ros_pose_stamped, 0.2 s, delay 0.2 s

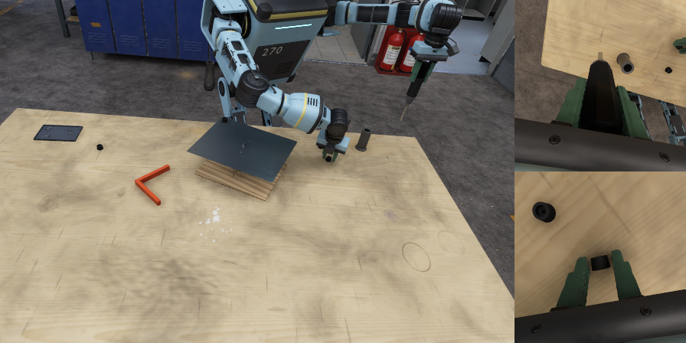R 522 -9 23, -18 26 -95, 82 58 1, 28. L 590 246 343, -1 0 -100, -42 -91 0, 33. Base. Camera 1249 -860 837, -62 44 -65, 51 86 10
right_pose: {position: {x: 0.5225, y: -0.0091, z: 0.0227}, orientation: {x: -0.454, y: -0.876, z: -0.077, w: 0.142}}
right_gripper: {position: 0.0278}
left_pose: {position: {x: 0.5904, y: 0.2464, z: 0.3428}, orientation: {x: -0.976, y: 0.217, z: 0.003, w: 0.001}}
left_gripper: {position: 0.0333}
base: {forward: 0.0000, left: 0.0000, turn_left: 0.000}

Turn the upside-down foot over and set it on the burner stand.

right_pose: {position: {x: 0.5192, y: -0.0066, z: 0.0232}, orientation: {x: -0.462, y: -0.887, z: -0.007, w: 0.012}}
left_pose: {position: {x: 0.5901, y: 0.2464, z: 0.3438}, orientation: {x: -0.976, y: 0.217, z: 0.003, w: 0.001}}
left_gripper: {position: 0.0000}
